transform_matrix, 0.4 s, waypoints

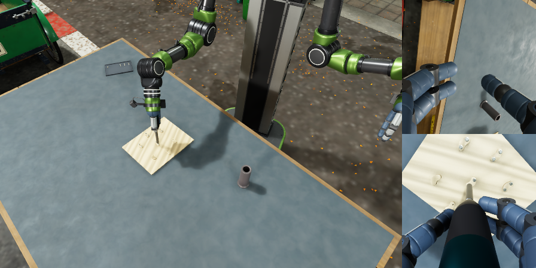R 618 -237 138, 3 -3 -100, -87 -50 -1, 22, tips 0 -22 145, 12 18 146, -12 17 146. L 402 542 257, 54 -8 -84, 82 -15 55, 26, tips 0 22 146, 12 -21 147, -12 -21 147. Base. Camera 1194 251 992, -56 -28 -78, -44 90 0
right matrix: 0.498 -0.867 0.034 0.618 -0.866 -0.499 -0.031 -0.237 0.044 -0.014 -0.999 0.138; gripper: 0.022; thumb: 0.000 -0.022 0.145; index: 0.012 0.018 0.146; middle: -0.012 0.017 0.146
left matrix: 0.174 0.823 0.542 0.402 0.985 -0.155 -0.081 0.542 0.017 0.547 -0.837 0.257; gripper: 0.026; thumb: 0.000 0.022 0.146; index: 0.012 -0.021 0.147; middle: -0.012 -0.021 0.147
base: 0.000 0.000 0.000

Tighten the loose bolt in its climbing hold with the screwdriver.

right matrix: 0.501 -0.865 0.008 0.620 -0.865 -0.501 0.006 -0.239 -0.001 -0.010 -1.000 0.130; gripper: 0.007; thumb: 0.000 0.000 0.135; index: 0.012 0.001 0.139; middle: -0.012 0.001 0.140
left matrix: 0.173 0.822 0.542 0.400 0.985 -0.154 -0.081 0.542 0.017 0.548 -0.836 0.257; index: 0.012 -0.020 0.147
